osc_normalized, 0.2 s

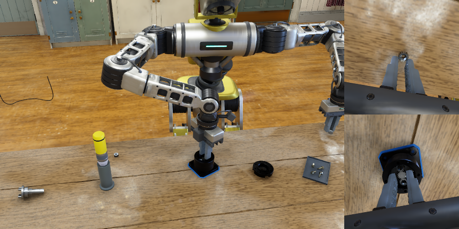R 373 -56 822, -1 0 -100, 85 53 0, 17. L 216 451 795, 0 0 -100, 11 -99 0, 13. Base. Camera 1177 -194 1535, -82 3 -57, 3 100 0

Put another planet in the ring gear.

[-0.015, -0.042, 0.097, -0.001, -0.001, 0.014, 0.69, 0.074, -0.122, 0.078, 0.000, 0.001, 0.045, 0.85, 0.000, 0.000, 0.000]
